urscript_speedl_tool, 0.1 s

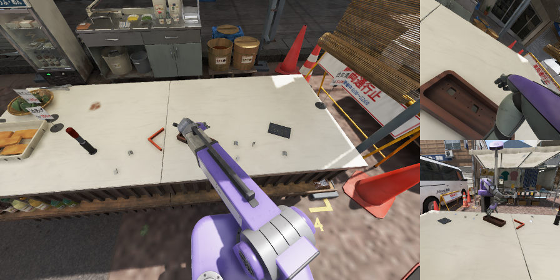R -76 809 627, 0 100 -1, 50 1 87, 93, tips 14 -25 115, 21 120 108, 4 122 112, -13 123 108, -29 116 86. Base. Head -5 54. Camera 1653, 0 81 59, 100 0 0

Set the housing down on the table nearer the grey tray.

speedl(in_tool([0.031, 0.008, 0.072, -0.04, 0.02, -0.02]), a=5)
rq_move(0)
set_thumb([0.000, 0.000, 0.000])
set_index([0.000, 0.000, 0.000])
set_middle([0.000, 0.000, 0.000])
set_ring([0.000, 0.000, 0.000])
set_little([0.000, 0.000, 0.000])
set_base([0.000, 0.000, 0.00])
set_head([0.00, 0.00])
